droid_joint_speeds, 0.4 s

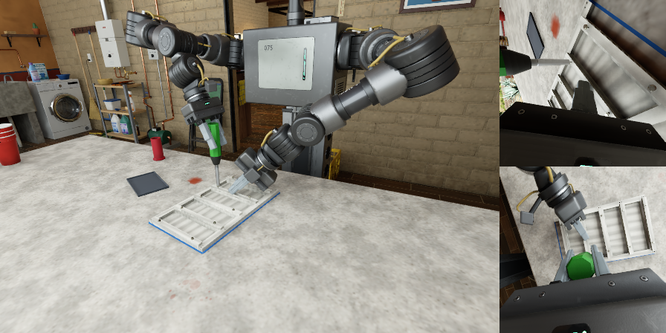R joints 105 20 -106 106 -49 10 93, 503 -13 159, 2 45 -89, 100 -5 0, 31. L joints 89 30 -124 110 -11 -12 -4, 509 38 31, 23 -67 -70, -23 66 -71, 0. Torso joints 653. Base. Camera 1031 457 388, -75 -52 -40, -56 83 -3

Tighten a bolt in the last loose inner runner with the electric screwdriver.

[-0.01, 0.00, 0.00, -0.01, 0.00, 0.00, -0.01, 1.00, 0.00, 0.00, 0.00, 0.00, 0.00, 0.00, 0.00, 1.00, 0.000, 0.000, 0.000, 0.000]
